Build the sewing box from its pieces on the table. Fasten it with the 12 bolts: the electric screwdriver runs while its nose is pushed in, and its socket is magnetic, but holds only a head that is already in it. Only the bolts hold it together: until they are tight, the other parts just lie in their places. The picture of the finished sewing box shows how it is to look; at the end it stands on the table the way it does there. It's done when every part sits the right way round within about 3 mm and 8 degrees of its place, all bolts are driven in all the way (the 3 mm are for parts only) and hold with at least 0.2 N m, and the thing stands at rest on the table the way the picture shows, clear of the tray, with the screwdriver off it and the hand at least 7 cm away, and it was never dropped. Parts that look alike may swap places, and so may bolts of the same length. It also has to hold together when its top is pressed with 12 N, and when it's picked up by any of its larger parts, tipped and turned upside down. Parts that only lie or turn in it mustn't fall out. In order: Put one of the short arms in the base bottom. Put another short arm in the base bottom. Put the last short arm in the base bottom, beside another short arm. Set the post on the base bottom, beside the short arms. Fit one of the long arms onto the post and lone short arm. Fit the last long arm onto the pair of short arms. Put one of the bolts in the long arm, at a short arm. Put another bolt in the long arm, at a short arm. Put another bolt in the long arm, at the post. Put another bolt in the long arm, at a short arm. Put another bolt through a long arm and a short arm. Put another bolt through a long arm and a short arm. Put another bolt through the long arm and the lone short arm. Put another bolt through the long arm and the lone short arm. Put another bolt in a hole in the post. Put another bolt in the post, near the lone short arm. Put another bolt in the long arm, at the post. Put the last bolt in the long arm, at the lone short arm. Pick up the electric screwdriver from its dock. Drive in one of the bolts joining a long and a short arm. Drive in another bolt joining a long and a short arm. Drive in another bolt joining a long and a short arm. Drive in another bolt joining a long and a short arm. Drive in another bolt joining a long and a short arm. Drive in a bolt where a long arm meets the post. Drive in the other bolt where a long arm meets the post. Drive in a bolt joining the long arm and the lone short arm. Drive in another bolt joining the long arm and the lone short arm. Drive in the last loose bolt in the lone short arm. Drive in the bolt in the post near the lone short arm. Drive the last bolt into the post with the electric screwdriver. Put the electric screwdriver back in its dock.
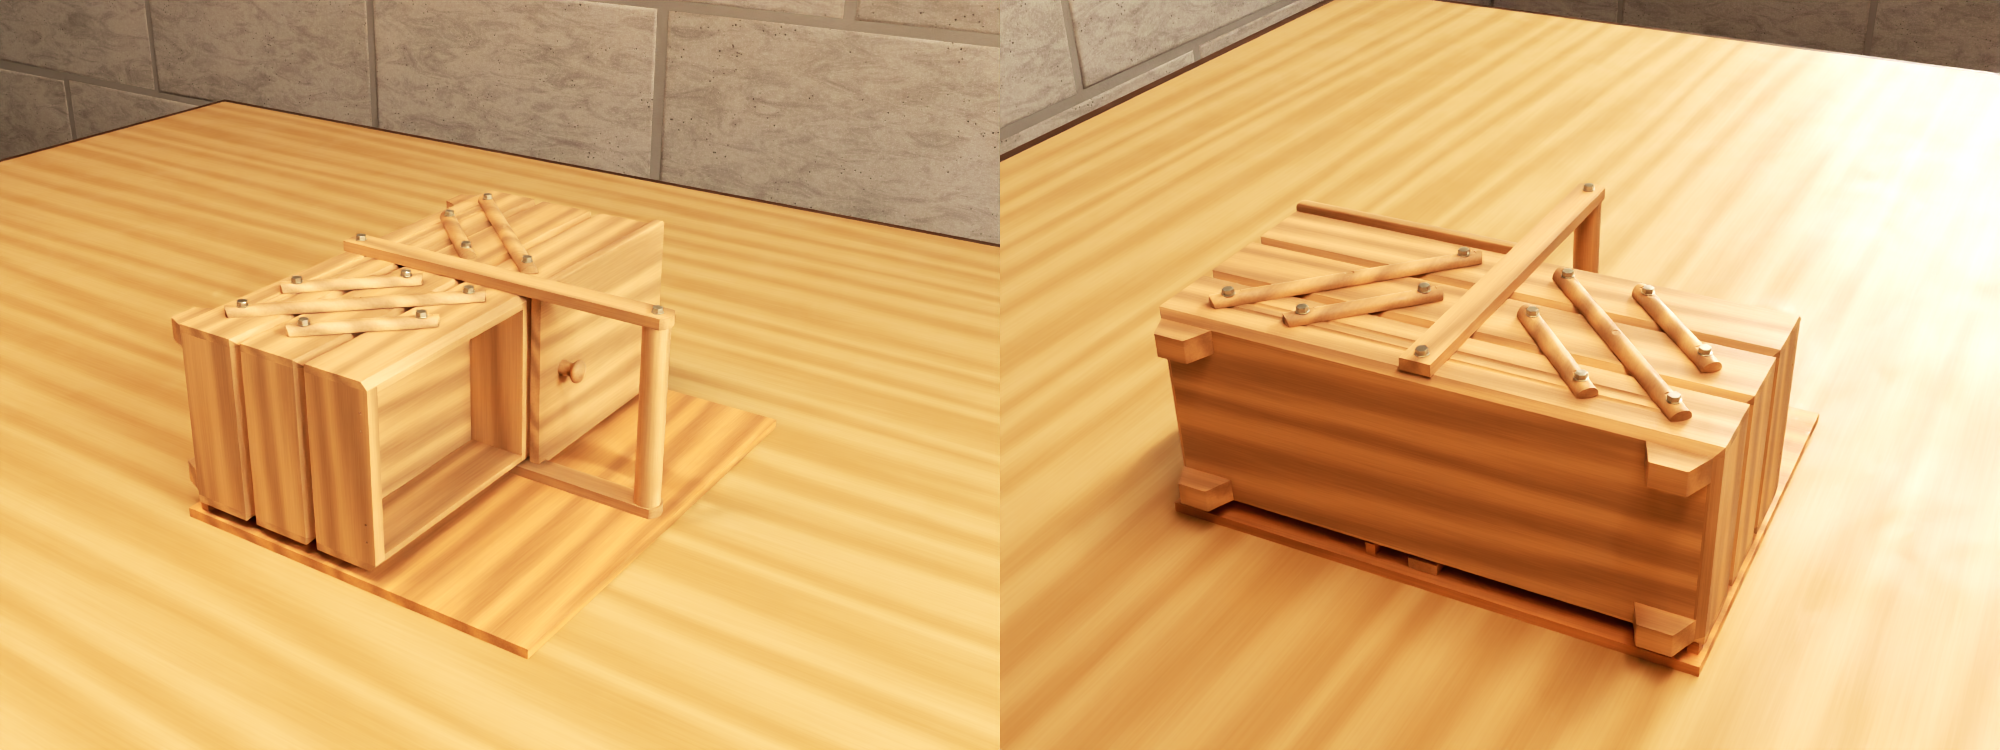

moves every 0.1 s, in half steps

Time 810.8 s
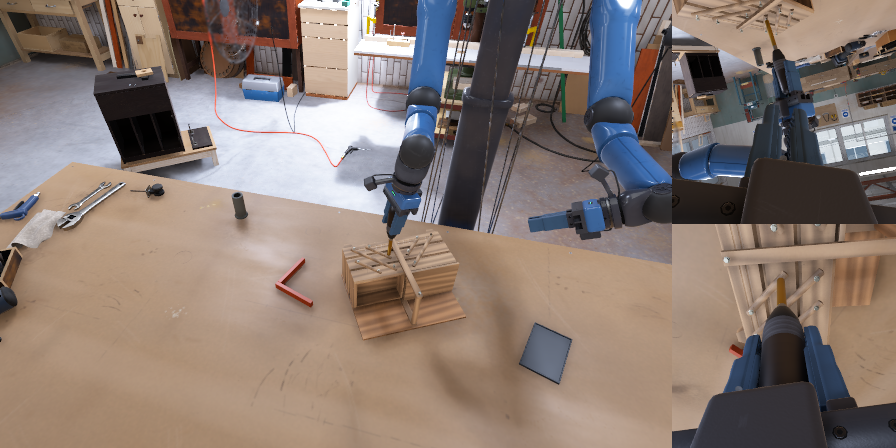C541 R533673448484599503533508406034e560625524 L605646420416547527452460422010e666615482

hold
hold
R499504503502500499500
hold
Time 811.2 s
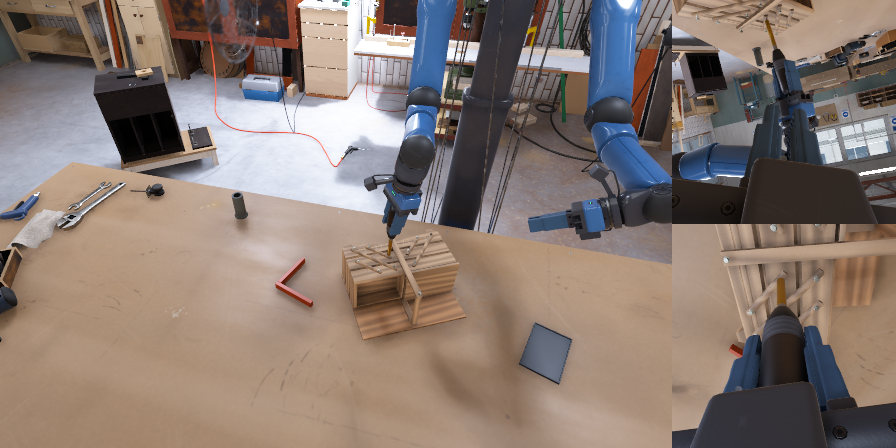C541 R534673448484599503533508406034e560625524 L605646420416547527452460422010e666615482

hold
hold
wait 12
R501506504500500500500
R501506504498500501500
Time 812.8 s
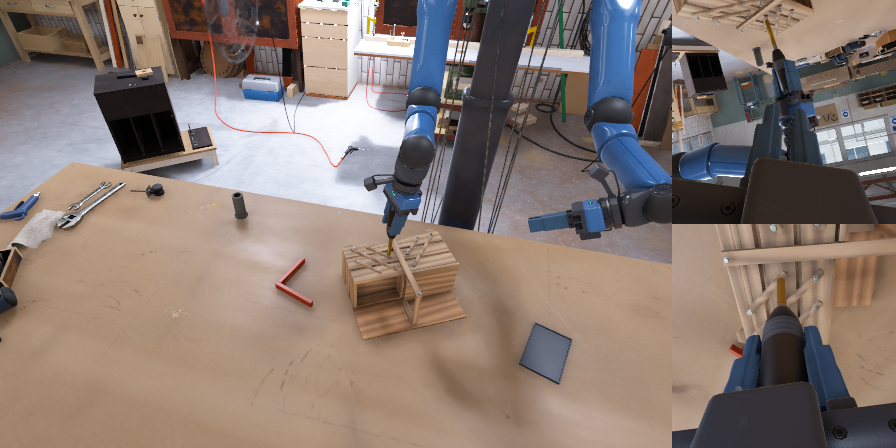C541 R534673449484599503533508406034e560625524 L605646420416547527452460422010e666615482

R502506506497500499500
R500506504497500499500
R500506504
R500506504499500498500
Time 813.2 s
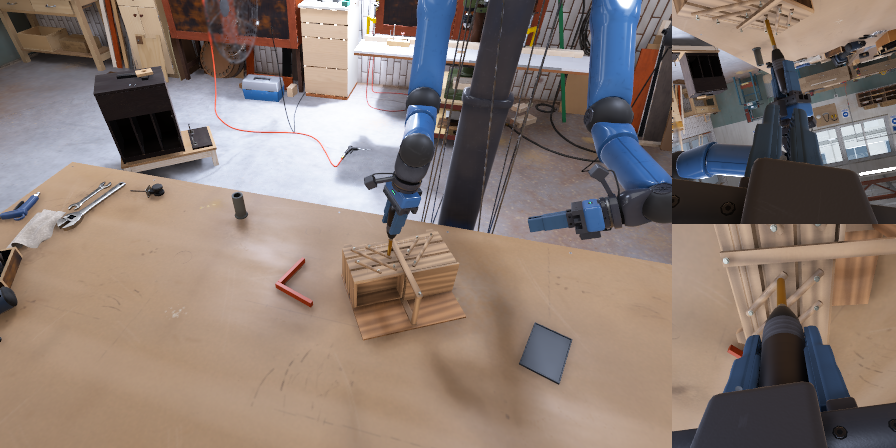C541 R534673449484599500533506406034e561626526 L605646420416547527452460422010e666615482

R500506504497500499500
R500506504
R500506504497500499500
R500506504497500499500
